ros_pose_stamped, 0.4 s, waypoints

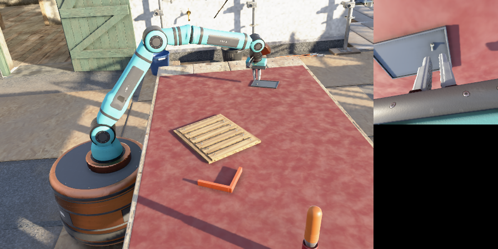R 963 216 43, 8 18 -98, -92 39 -1, 14. Base. Camera 611 -1668 832, -4 87 -49, 100 0 -8
pose: {position: {x: 0.9629, y: 0.2160, z: 0.0433}, orientation: {x: -0.548, y: 0.830, z: 0.052, w: 0.085}}
gripper: {position: 0.0140}
base: {forward: 0.0000, left: 0.0000, turn_left: 0.000}

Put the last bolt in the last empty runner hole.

pose: {position: {x: 0.9620, y: 0.2126, z: 0.0424}, orientation: {x: -0.509, y: 0.849, z: 0.067, w: 0.123}}
gripper: {position: 0.0170}
base: {forward: 0.0000, left: 0.0001, turn_left: 0.000}
